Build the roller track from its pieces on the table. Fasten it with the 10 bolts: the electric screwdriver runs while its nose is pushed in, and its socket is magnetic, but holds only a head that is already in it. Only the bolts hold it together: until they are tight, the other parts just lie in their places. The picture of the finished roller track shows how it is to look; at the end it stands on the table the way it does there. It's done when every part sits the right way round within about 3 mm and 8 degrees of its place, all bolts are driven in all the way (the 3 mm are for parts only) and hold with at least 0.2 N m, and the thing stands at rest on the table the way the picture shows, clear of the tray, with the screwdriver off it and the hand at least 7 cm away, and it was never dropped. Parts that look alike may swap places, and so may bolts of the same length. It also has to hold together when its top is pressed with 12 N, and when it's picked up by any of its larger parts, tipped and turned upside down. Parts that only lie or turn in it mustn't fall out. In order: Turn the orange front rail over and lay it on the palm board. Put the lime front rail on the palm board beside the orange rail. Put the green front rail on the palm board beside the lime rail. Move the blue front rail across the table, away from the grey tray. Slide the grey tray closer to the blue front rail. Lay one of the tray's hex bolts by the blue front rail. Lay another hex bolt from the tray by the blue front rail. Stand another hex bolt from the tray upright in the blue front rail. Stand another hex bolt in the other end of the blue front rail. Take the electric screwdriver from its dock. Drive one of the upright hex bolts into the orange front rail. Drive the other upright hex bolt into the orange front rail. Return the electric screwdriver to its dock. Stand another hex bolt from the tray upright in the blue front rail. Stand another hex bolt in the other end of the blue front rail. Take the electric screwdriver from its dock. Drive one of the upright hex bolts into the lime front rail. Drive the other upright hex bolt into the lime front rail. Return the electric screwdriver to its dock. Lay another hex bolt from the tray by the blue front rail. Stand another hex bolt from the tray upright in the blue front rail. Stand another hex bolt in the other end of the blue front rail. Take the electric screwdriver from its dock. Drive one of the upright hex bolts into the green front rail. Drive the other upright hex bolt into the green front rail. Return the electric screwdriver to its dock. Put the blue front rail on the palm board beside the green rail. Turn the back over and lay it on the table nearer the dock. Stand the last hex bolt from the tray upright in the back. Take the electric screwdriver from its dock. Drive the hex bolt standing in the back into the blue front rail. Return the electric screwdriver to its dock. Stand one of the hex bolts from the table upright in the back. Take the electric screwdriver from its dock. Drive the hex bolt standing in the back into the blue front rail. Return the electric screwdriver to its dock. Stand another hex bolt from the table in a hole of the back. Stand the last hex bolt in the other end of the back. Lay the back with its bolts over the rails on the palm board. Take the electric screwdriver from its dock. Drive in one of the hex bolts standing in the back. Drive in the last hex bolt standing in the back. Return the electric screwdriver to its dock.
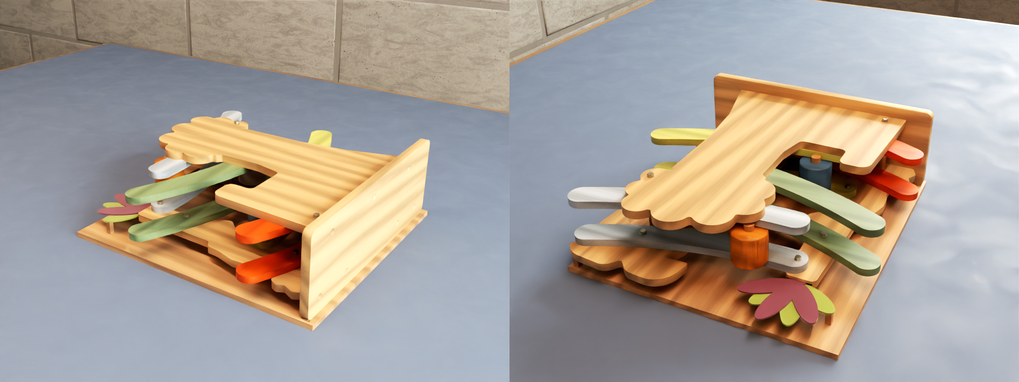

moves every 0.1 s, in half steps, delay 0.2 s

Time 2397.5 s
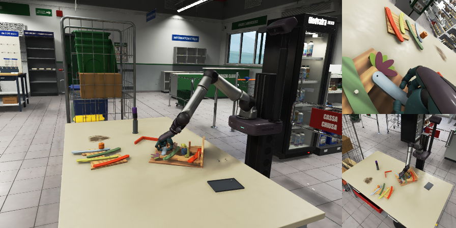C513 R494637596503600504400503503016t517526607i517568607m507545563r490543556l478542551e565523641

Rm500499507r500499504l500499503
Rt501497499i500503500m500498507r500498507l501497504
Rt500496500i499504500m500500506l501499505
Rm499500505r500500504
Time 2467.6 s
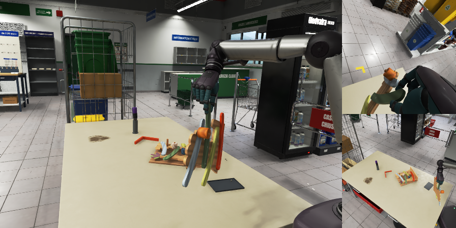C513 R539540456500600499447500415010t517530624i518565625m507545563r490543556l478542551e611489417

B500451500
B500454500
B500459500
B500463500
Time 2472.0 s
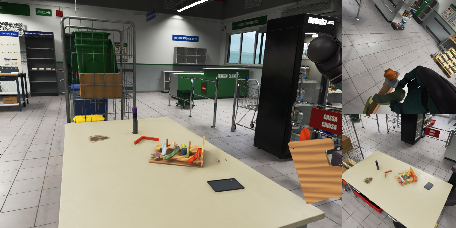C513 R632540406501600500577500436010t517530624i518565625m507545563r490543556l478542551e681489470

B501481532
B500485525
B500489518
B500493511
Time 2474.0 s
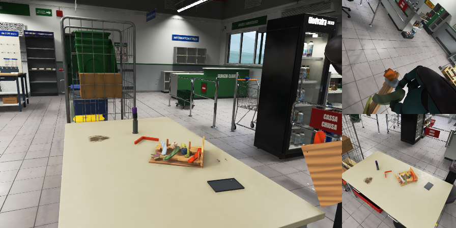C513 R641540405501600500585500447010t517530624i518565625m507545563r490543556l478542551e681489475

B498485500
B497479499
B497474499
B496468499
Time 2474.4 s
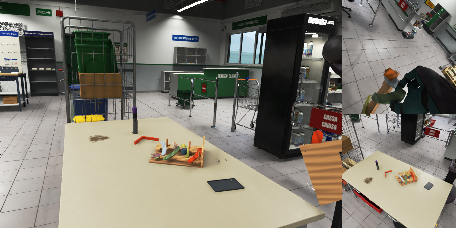C513 R640540409501600500585500447010t517530624i518565625m507545563r490543556l478542551e680489480

B495463500
B494457500
B494453499
B494448499
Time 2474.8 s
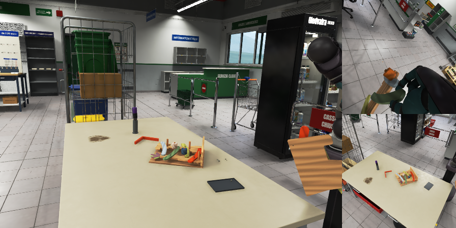C513 R636540421501600500585500447010t517530624i518565625m507545563r490543556l478542551e676489490

B493444499
B492440499
B492437498
B492434499
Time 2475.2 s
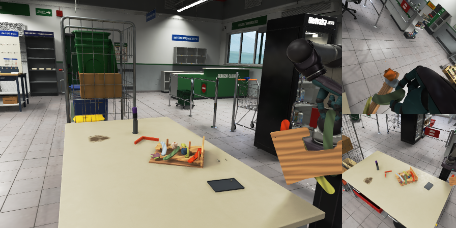C513 R629540442501600500585500447010t517530624i518565625m507545563r490543556l478542551e670489511

B491431499
B490429499
B490427498
B491425498
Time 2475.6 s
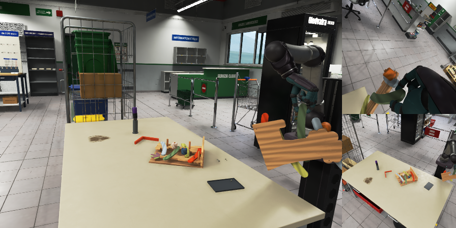C513 R620540472501600500584500446010t517530624i518565625m507545563r490543556l478542551e660489545

B491424499
B490424499
B490425498
Rt504530488 B490425498
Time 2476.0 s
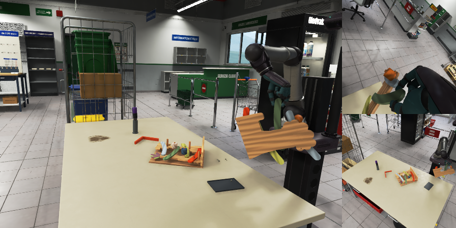C513 R610540504501600500584500446010t517530624i518565625m507545563r490543556l478542551e651489576

B491426499
B491427499
B491429499
B491432499
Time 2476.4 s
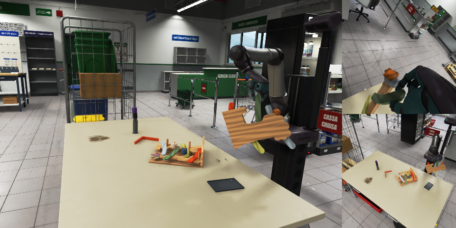C513 R602540531501600500584500446010t517530624i518565625m507545563r490543556l478542551e644489599

B492435499
B492438498
B492441499
Rt503530487 B493445499
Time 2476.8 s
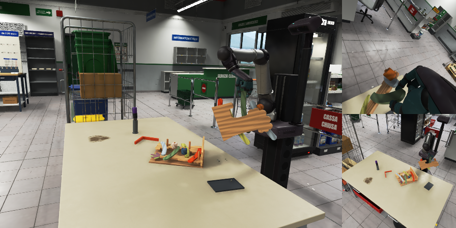C513 R593540562501600500584500445010t518530624i518565625m507545563r490543556l478542551e634489634

B494449499
B494454499
B494459499
B495464499
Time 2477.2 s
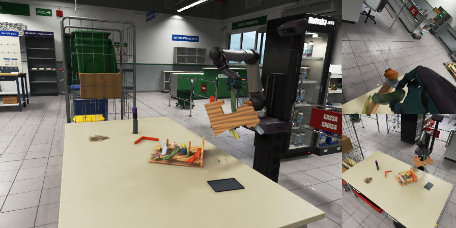C513 R586540585501600500583500445010t518530624i518565625m507545563r490543556l478542551e628489655

B496469499
B497475500
B498481500
B499487500
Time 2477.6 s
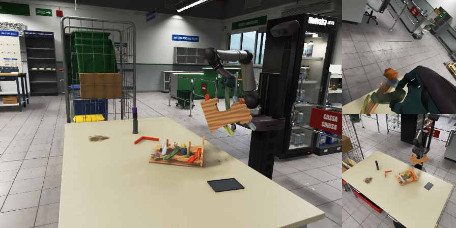C513 R582540599501600500583500445010t518530624i518565625m507545563r490543556l478542551e624489669

B499493500
hold
hold
hold
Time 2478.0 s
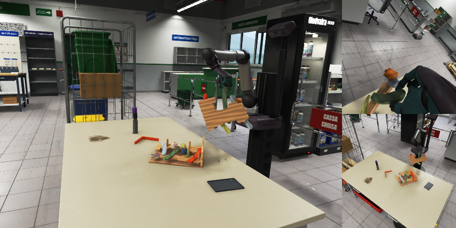C513 R581540604501600500583500445010t518530624i518565625m507545563r490543556l478542551e623489672

hold
hold
hold
hold
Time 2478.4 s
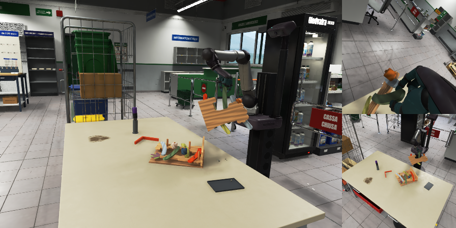C513 R581540604501600500583500445010t518530624i518565625m507545563r490543556l478542551e623489672

hold
hold
hold
hold
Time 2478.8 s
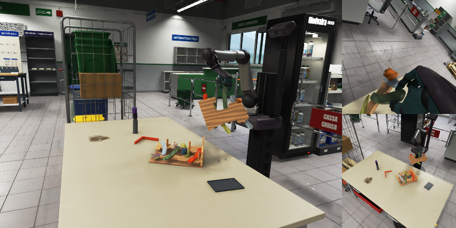C513 R581540604501600500583500445010t518530624i518565625m507545563r490543556l478542551e623489672

hold
hold
hold
hold
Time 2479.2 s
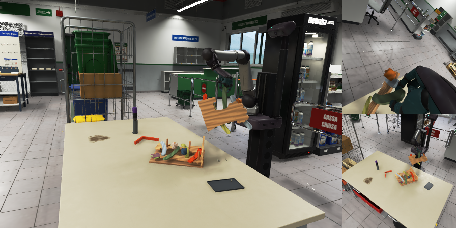C513 R581540604501600500583500445010t518530624i518565625m507545563r490543556l478542551e623489672

hold
hold
hold
hold
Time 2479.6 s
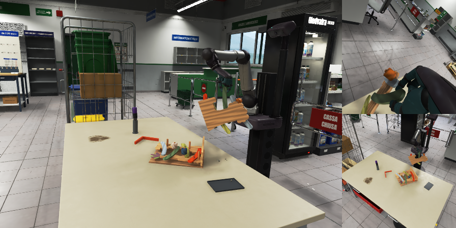C513 R581540604501600500583500445010t518530624i518565625m507545563r490543556l478542551e623489672

hold
hold
hold
hold
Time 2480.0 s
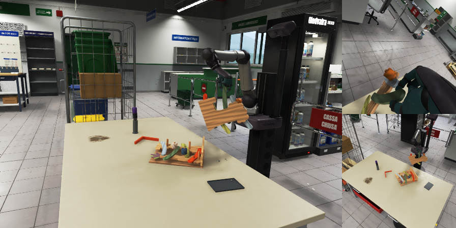C513 R581540604501600500583500445010t518530624i518565625m507545563r490543556l478542551e623489672

hold
hold
hold
hold
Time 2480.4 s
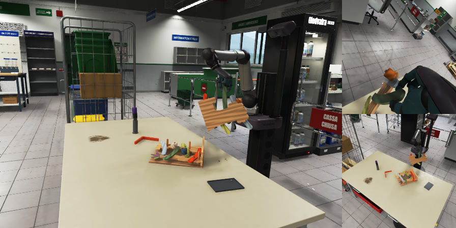C513 R581540604501600500583500445010t518530624i518565625m507545563r490543556l478542551e623489672

hold
Rt502529488
hold
hold
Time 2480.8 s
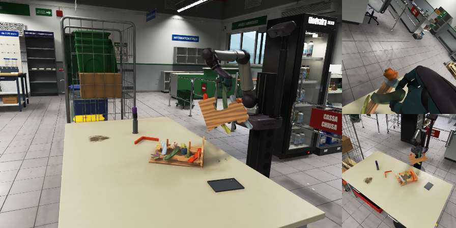C513 R581540604501600500583500445010t518530624i518565625m507545563r490543556l478542551e623489672

hold
hold
R496492507499504502500
R490488512499508502500
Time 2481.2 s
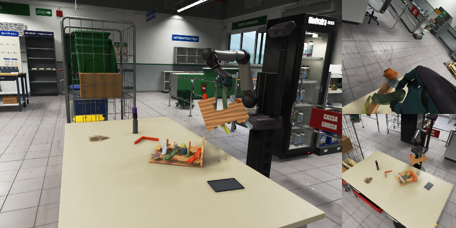C513 R581540604501600500583500445010t517530624i518565625m507545563r490543556l478542551e623489672

R476480522497518505500
R463476531494526506500t504530488
R444474542493534507500
R427476550491540506500
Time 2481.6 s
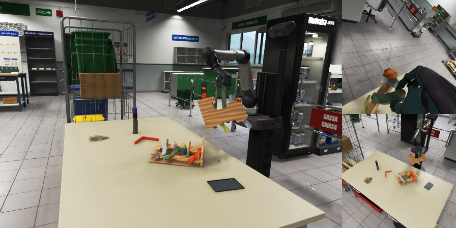C513 R578538606499600499580500439010t516530624i518565625m507545563r490543556l478542551e624488674

R411482559492544504500
R401490567491546503500
R396496571492546502500
R396500575493546500500
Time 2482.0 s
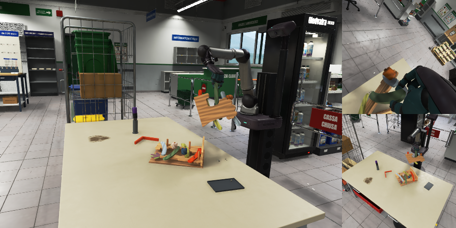C513 R565535614495600495563499422010t517530624i518565625m507545563r490543556l478542551e624488679

R396504578494544498500
R397510583495544497500
R400510587495542497500
R403510589496542495500
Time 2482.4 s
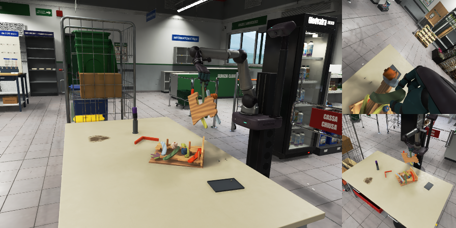C513 R547536626494600493540495408010t517530624i518565625m507545563r490543556l478542551e618489681

R408506593496540495500e455520511
R411508595496540495500
R415512597496540495500
R417516601497540493500
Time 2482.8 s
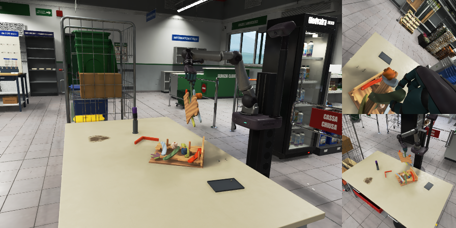C513 R530538641496600491516492402010t517530624i518565625m507545563r490543556l478542551e611492684

R421520606497540493500
R424522608497540493500
R430520610499540494500
R436516609500540493500
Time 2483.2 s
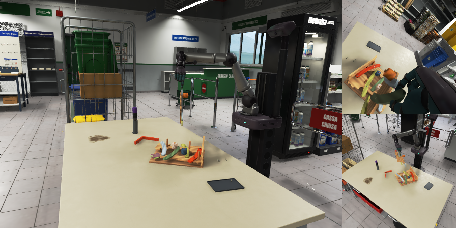C513 R516541659498599490492490401010t517530624i518565625m507545563r490543556l478542551e602496689

R439514611500540493500e456532531
R440516614500540493500
R441522619500540493500
R443526620502540494500
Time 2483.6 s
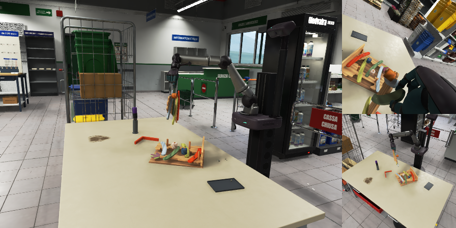C513 R504544678500600490468491406010t517530624i518565625m507545563r490543556l478542551e595502694

R446526622502542494500
R451524621503542495500
R457524620503544495500
R464528617504544498500
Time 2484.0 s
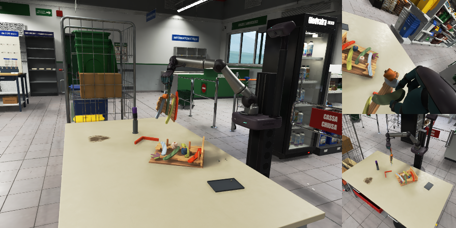C513 R494549698502600491445493416010t517530624i518565625m507545563r490543556l478542551e588509703

R469532616504546498500e479530532
R472536616506546499500
R476538613508546498500
R478540606508544498500
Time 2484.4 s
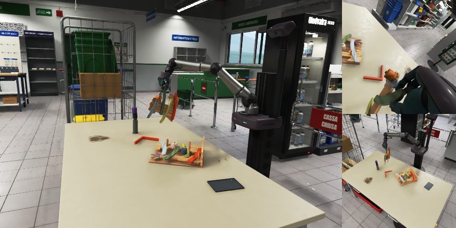C513 R487555719502600492425496434010t517530624i518565625m507545563r490543556l478542551e584514709

R485540593509544501500
R487544575511540502500
R491540554514534504500
R494532534517526507500
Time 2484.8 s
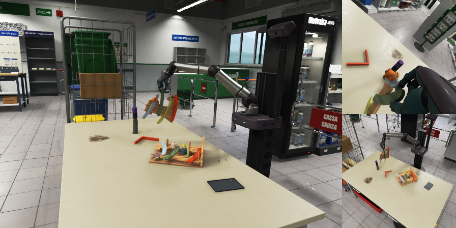C513 R483563737502600496410500456010t517530624i518565625m507545563r490543556l478542551e583517712

R498522518525516509500
R503514507531510511500
R504510498536504511500t503530487
R506510494537502513500
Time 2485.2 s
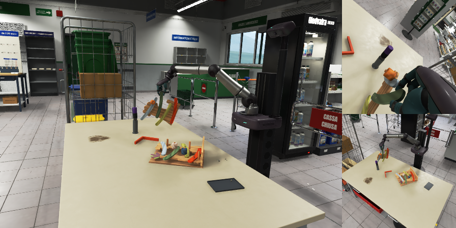C513 R482569744498600507405500470010t517530624i518565625m507545563r490543556l478542551e584513706

R505510492539500514500e518474436
R507512490539500514500
R508512484536500511500
R511512476529500510500
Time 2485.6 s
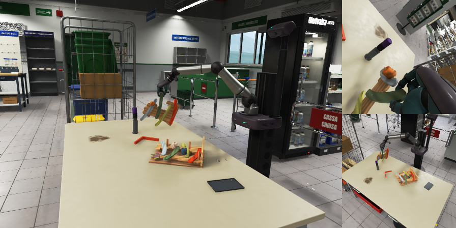C513 R482571744491596528404499471010t517530624i518565625m507545563r490543556l478542551e588509695

R514508464520500506500
R517506452512500503500
R521504442
R523504439
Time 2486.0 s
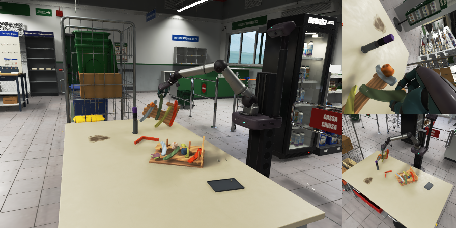C513 R483573741486589543404499471010t517530624i518565625m507545563r490543556l478542551e592505687

R523506436
R521506435
R522510433e521494454
R524510434
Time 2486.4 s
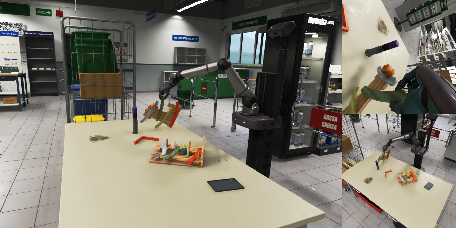C513 R486575730486588544404499471010t517530624i518565625m507545563r490543556l478542551e596503680

R524514434
R523516436
R522520438
R523524439
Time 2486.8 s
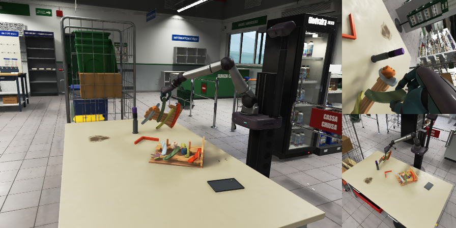C513 R490577719486588545404499471010t517530624i518565625m507545563r490543556l478542551e600502673

R524526442t505529488
R523530443501500498500
R522532445
R522534445
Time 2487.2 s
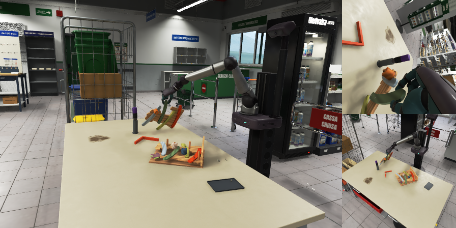C513 R493581708486588545404499471010t516530624i518565625m507545563r490543556l478542551e603502667

R519536446
R519538446e509516461
R520538448
R521538449
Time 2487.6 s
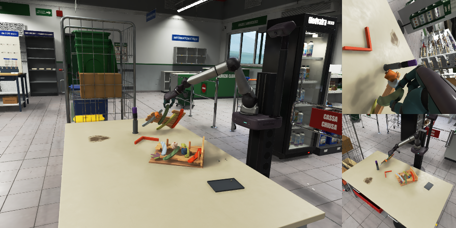C513 R497588698486588545404500471010t517530624i518565625m507545563r490543556l478542551e605503661

R519538450
R517542452
R515544452
R514548454
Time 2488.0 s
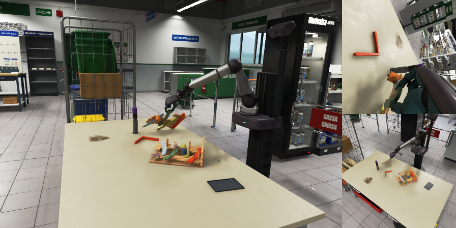C513 R500595689487588545404500471010t518530624i518565625m507545563r490543556l478542551e607506654

R512546456499500502500
R515548459
R515548462498500503500
R516554465495500504500t502529488
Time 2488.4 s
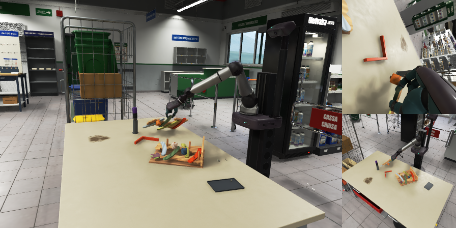C513 R502603681486588545404500471010t518530624i517565625m507545563r490543556l478542551e607510649

R515556467494500506500
R514558471493500507500
R511556476495500508500
R508552481493500510500
